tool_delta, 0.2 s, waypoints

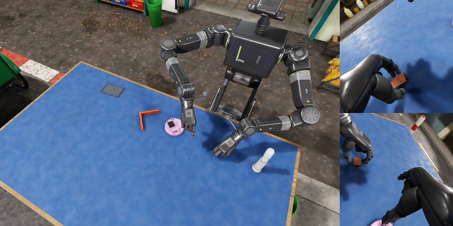R 104 921 569, 0 100 0, 14 0 -99, 69, tips 16 -10 124, 15 104 124, 6 43 74, -10 40 66, -21 39 60. L 271 1042 495, -16 98 13, 73 3 68, 37, tips 15 -21 124, 24 -72 126, 6 -73 125, -10 -40 66, -21 -39 59. Base. Camera 1065, -1 81 59, 100 1 0

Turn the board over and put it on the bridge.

R500500500500500500501t500500500i500500500m500500500r500500499l499500500 L500500500500499500490t500495500i500506500m500505500r500500500l500500500 B500501500
